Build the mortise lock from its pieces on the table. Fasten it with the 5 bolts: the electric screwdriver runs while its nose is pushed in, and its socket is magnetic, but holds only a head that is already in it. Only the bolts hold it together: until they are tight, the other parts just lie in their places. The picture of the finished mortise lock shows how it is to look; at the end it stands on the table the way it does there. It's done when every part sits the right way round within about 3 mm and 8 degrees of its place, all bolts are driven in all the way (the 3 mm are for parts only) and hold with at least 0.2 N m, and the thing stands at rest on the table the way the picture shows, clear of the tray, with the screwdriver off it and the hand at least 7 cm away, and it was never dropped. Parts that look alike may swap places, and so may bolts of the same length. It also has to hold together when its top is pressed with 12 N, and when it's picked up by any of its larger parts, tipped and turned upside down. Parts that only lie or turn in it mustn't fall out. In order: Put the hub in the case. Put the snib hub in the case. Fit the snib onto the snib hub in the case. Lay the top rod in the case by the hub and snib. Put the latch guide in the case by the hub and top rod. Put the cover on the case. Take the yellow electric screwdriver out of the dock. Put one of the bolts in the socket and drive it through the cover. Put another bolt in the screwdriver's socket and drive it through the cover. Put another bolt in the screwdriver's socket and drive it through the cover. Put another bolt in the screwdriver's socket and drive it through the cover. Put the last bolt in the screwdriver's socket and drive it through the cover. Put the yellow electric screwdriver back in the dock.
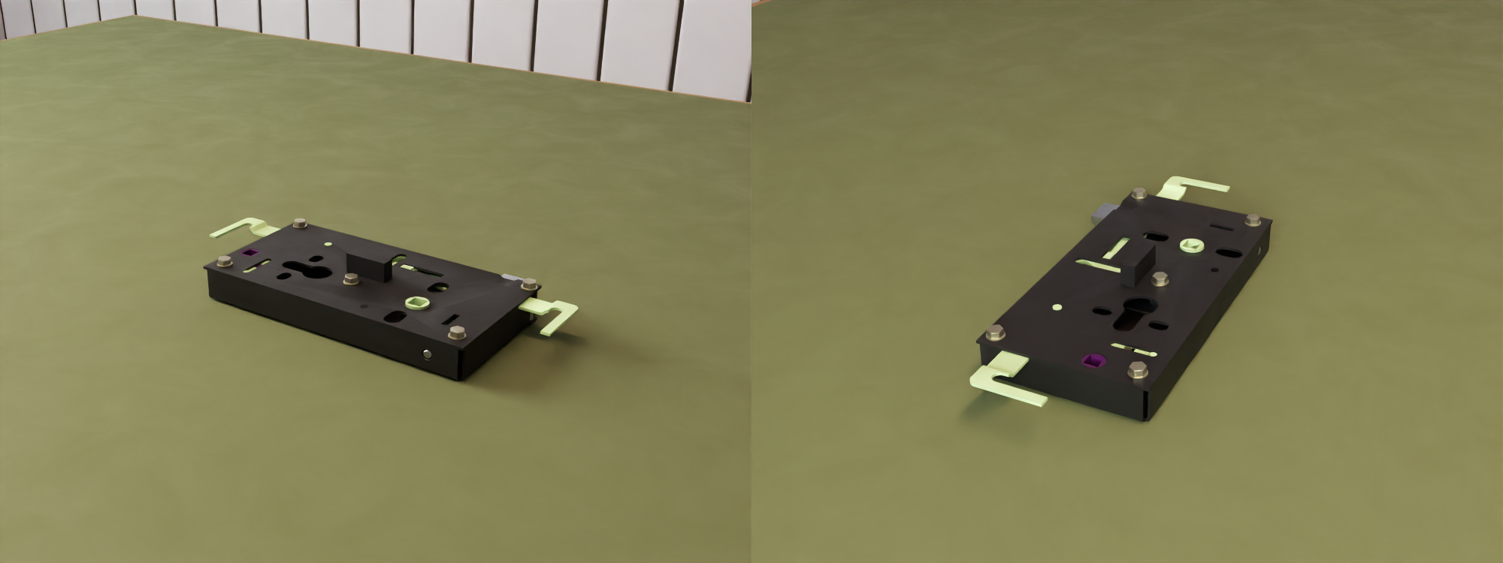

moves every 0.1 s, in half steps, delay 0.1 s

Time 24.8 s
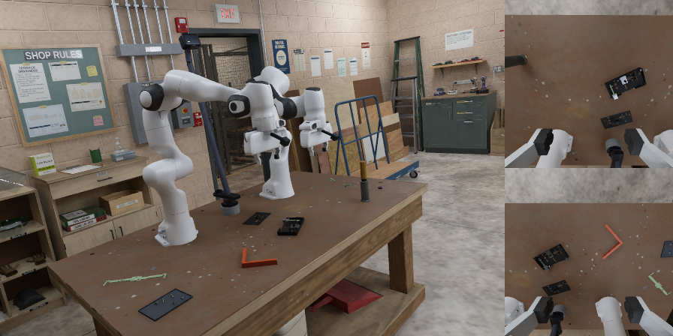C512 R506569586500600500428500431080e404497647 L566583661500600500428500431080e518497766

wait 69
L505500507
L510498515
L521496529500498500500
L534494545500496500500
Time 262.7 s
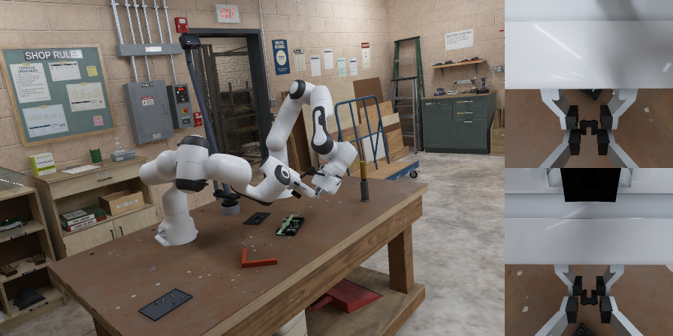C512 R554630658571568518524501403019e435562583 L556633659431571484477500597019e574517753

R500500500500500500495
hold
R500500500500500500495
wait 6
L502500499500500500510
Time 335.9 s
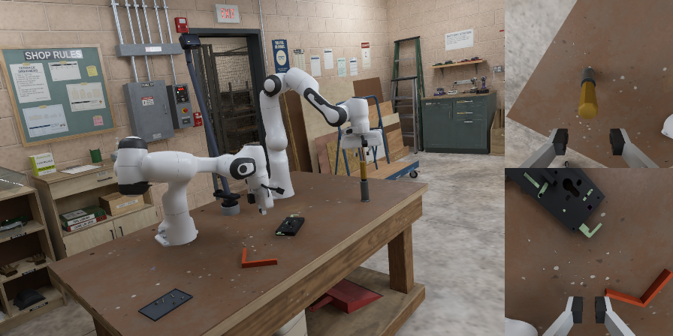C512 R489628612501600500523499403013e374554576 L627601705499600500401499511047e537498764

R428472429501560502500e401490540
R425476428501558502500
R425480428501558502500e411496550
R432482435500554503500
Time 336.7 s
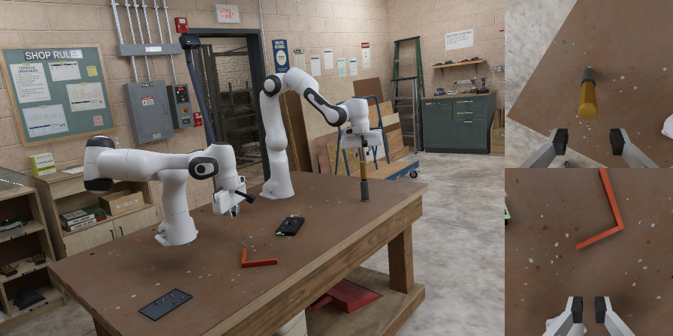C512 R463619586501600500451501413013e343551594 L627601705500600500401500511047e537498764

hold
R499500498
hold
hold
Re505482504
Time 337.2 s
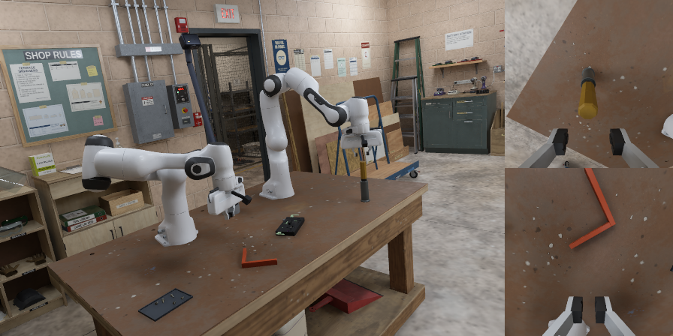C512 R462619585500600500448500415013e343551594 L627601705500600500401500511047e537498764

Re515434521
Re528398539
Re538388551
Re545394557
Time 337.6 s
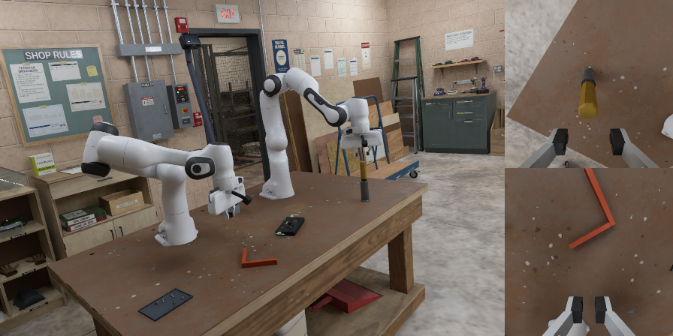C512 R462619585500600500448500415013e348533601 L627601705500600500401500511047e537498764

Re550402560
Re556412563
Re560420565
Re560432565
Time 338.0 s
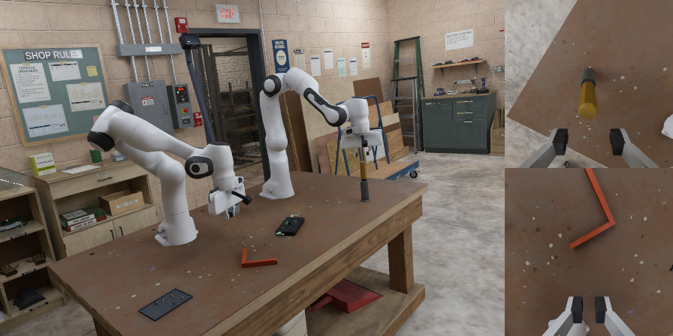C512 R462619585500600500448500415013e360514614 L627601705500600500401500511047e537498764

R500500500e561442562
Re559452559
Re556460556
Re552468554
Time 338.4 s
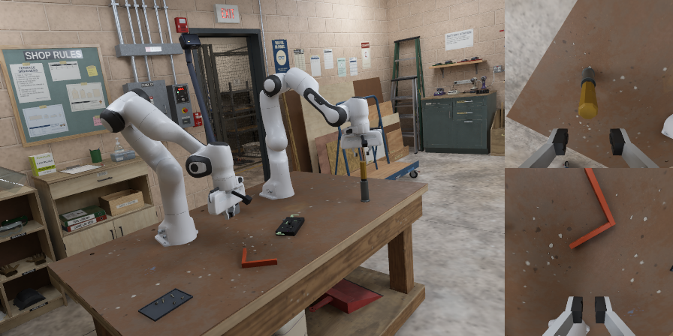C512 R462619585500600500448500415013e373503627 L627601705500600500401500511047e537498764

Re549474549
Re544480542
Re539484538
Re537488535
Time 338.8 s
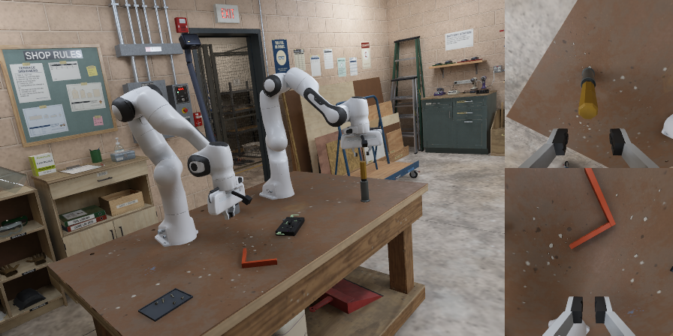C512 R462619585500600500448500415013e382499636 L627601705500600500401500511047e537498764

hold
Re512496511
hold
hold
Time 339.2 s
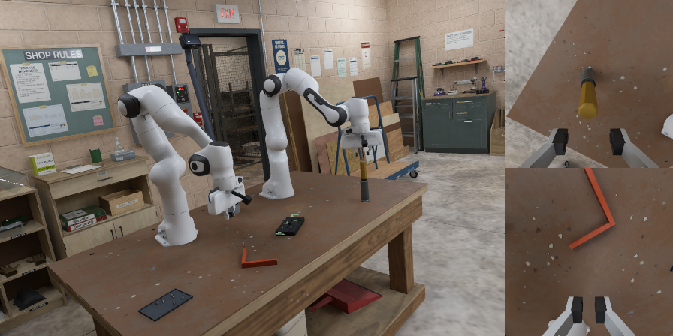C512 R462619585500600500448500415013e385498640 L627601705500600500401500511047e537498764

hold
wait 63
R498500497
R493500490
R484502477500502500500
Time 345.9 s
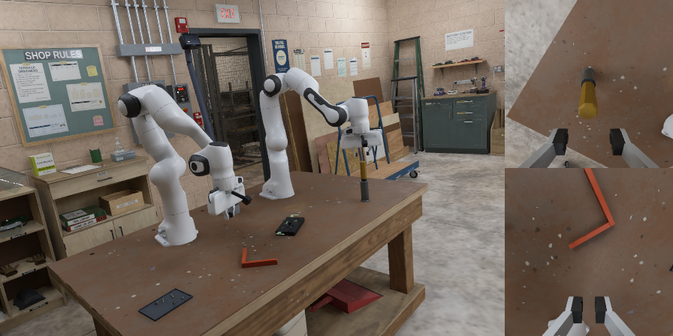C512 R461619584500600500448500415013e385498640 L627601705500600500401500511047e537498764

R475502461
R466502445500504500500
R458504429
R451508420500504500500
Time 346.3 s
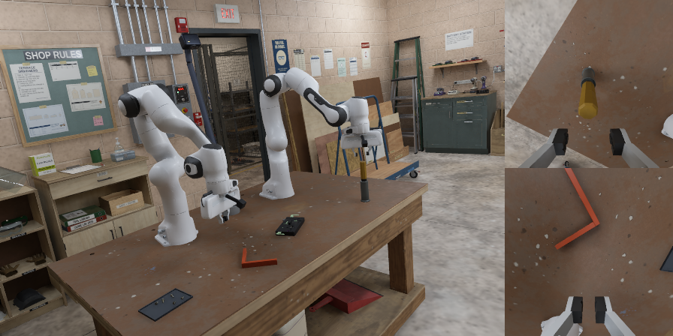C512 R456620575500600500446500416013e386498639 L627601705500600500401500511047e537498764

R445510414500506500500
R445512414500506500500
R445516411498506501500
R448520412
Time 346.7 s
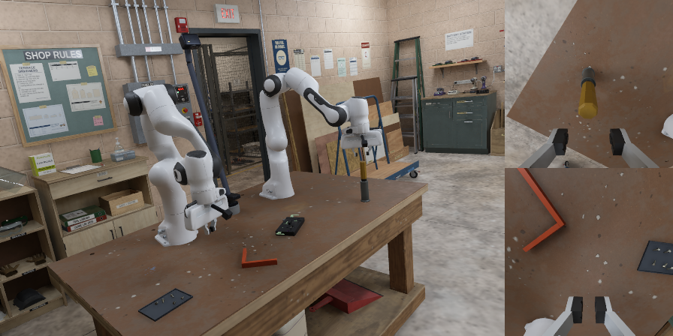C512 R442622554501600501443501418013e398498634 L627601705500600500401500511047e537498764

R448524412498504501500
R448526412498506501500
R448528412498506501500
R449530416498506501500
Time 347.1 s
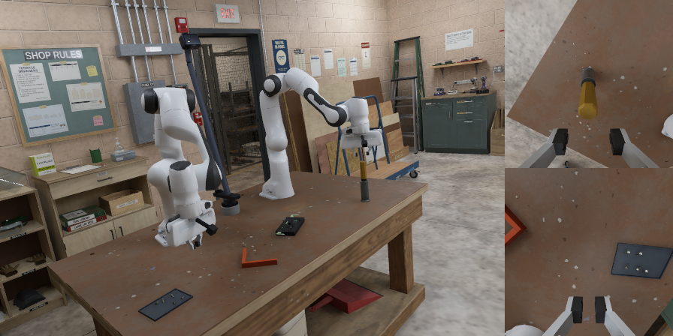C512 R432627538500600501441501420013e414502629 L627601705500600500401500511047e537498764

R448534419498506501500 L500500500
R449536421498506501500e546550436
R452536424
R460538433500504500500
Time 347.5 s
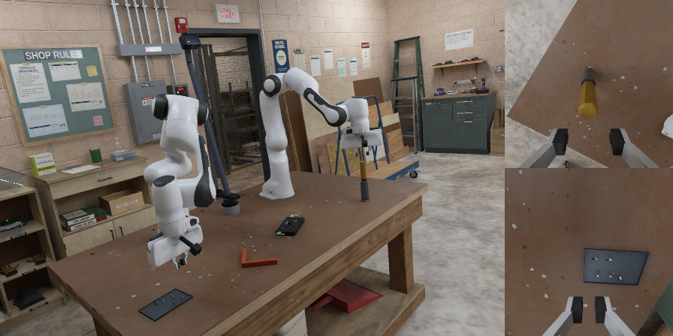C512 R420635519500600501438500422013e428514613 L627601705500600500401500511047e537498764

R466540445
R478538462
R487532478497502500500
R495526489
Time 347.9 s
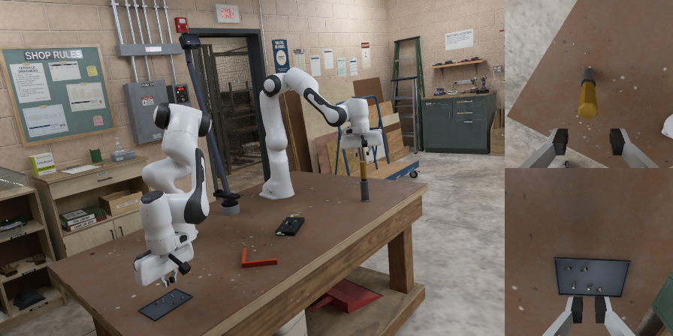C512 R415642510500600501436501423013e429521605 L627601705500600500401500511047e537498764

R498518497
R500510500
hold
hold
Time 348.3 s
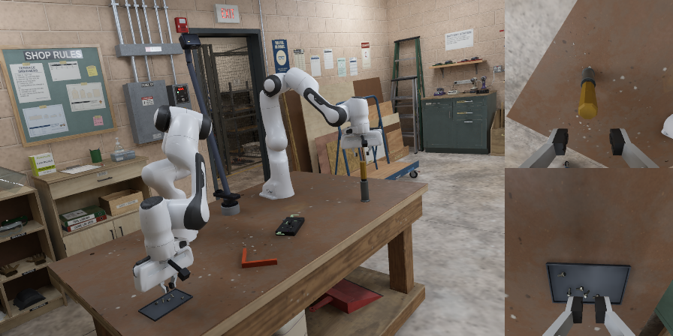C512 R415645509500600500436500423013e430524602 L627601705500600500401500511047e537498764

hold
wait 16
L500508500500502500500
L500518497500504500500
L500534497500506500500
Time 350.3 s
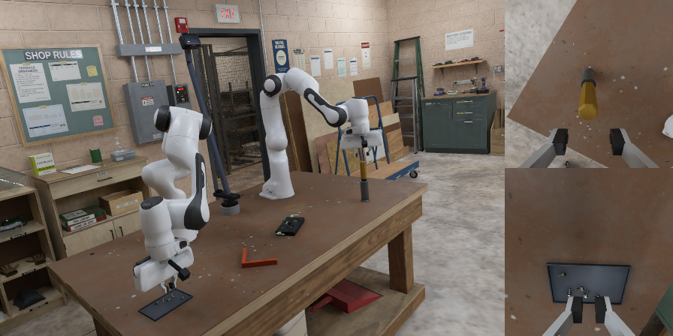C512 R415645509500600500436500423013e430524602 L627603705500600500401499512047e539498764

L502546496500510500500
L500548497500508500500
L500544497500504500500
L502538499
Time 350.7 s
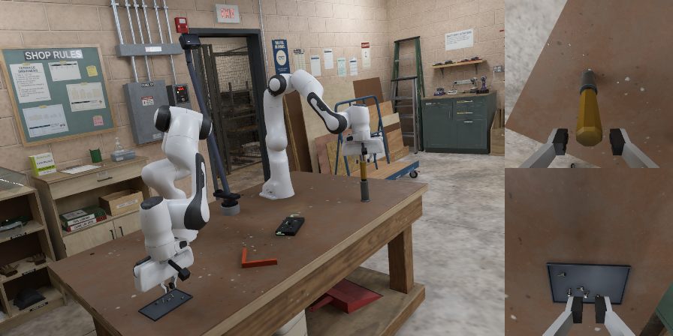C512 R415645509500600500436500423013e430524602 L627612704500600500402500517047e546500764

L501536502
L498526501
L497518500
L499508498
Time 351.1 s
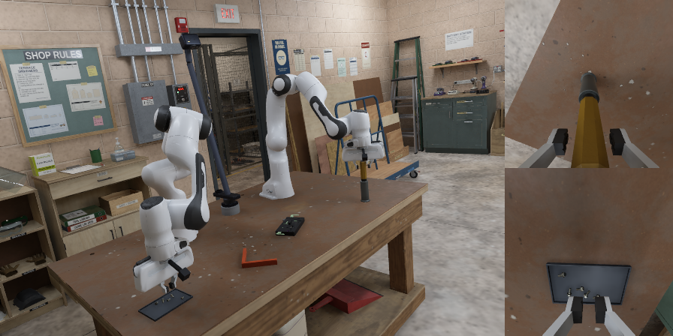C512 R415645509500600500436500423013e430524602 L627618704500600500402499517047e551501765

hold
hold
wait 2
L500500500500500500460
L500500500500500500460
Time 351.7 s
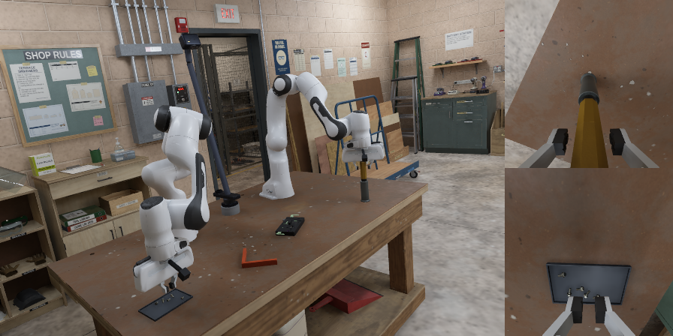C512 R415645509500600500436500423013e430524602 L627619704500600500402499517047e551501765

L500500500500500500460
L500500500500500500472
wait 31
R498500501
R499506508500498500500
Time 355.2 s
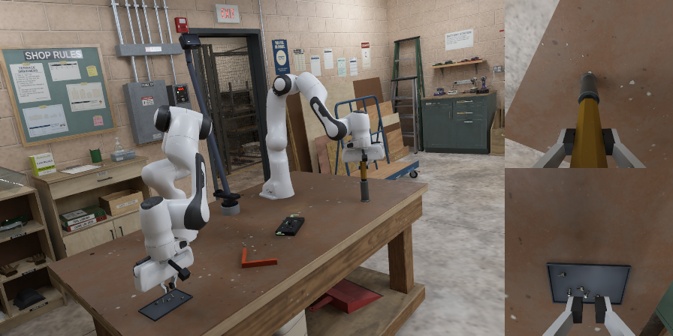C512 R414645509500600500436500423013e430524602 L627619704500600500402500517028e551501765

R499512516500496500500
R500524527500490500500
R498534538500486500500
R497542548500484500500
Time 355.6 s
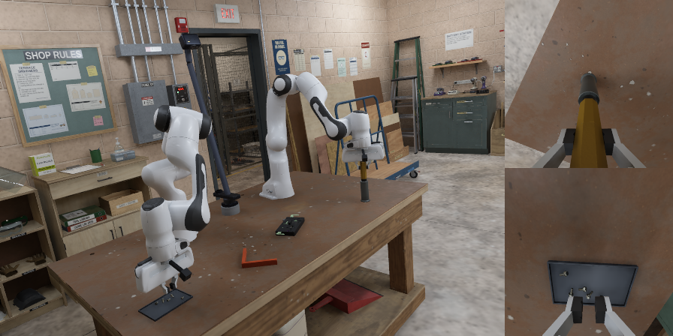C512 R414648513500600500439500421013e429523602 L627619704500600500402500517028e551501765

R499540547500484500500
R499532537500488500500e506504501
R498522526500492500500
R499510513
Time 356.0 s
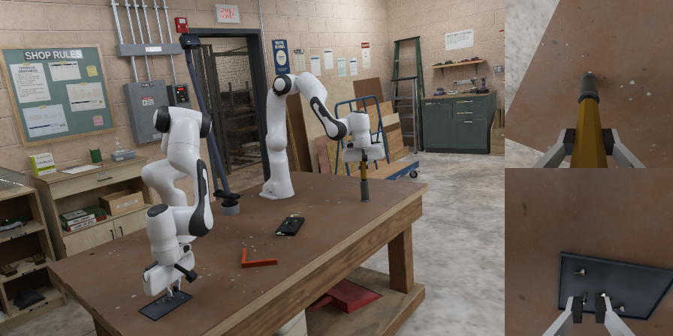C512 R414657523500600500449500414013e430524602 L627619704500600500402500517028e551501765

L500500500
hold
hold
hold
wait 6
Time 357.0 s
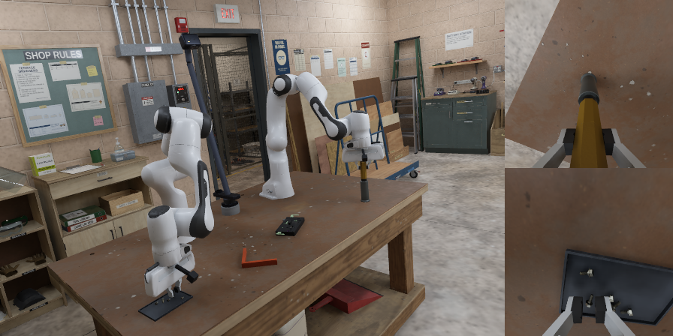C512 R414657524500600500449500414013e430524602 L627619704500600500402500517028e551501765

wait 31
R498500501500502500500
R495500503500510500500
R492500506500520500500
R489500508500528500500
R487502509500534500500
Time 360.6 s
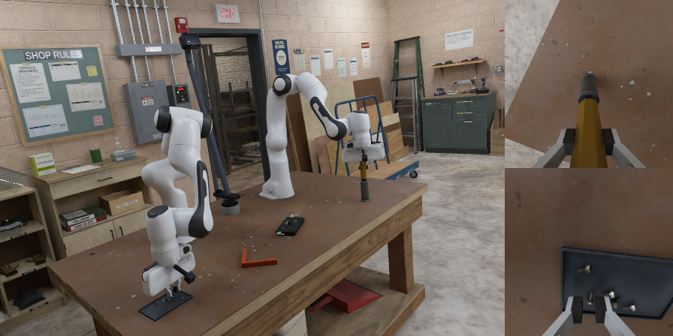C512 R412657525500600500438500421013e430523603 L627619704500600500402500517028e551501765

R485502510500536500500
R486502512500536500500
R489504508500528500500
R493506505500516500500
